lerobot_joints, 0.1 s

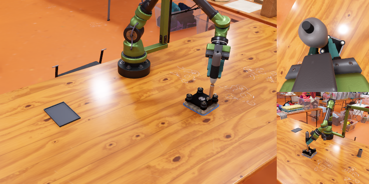R joints -40 24 -16 102 -59 63 87, 455 81 164, 40 -51 -77, -79 -62 0, 33. Camera 1199 -852 815, -68 50 -54, 59 81 1
{"j1.pos": -40.1, "j2.pos": 24.1, "j3.pos": -15.8, "j4.pos": 102.4, "j5.pos": -59.4, "j6.pos": 62.7, "j7.pos": 86.8, "grip.pos": 36}

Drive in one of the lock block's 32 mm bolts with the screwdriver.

{"j1.pos": -40.1, "j2.pos": 24.1, "j3.pos": -15.8, "j4.pos": 102.4, "j5.pos": -59.5, "j6.pos": 62.7, "j7.pos": 86.9, "grip.pos": 0}
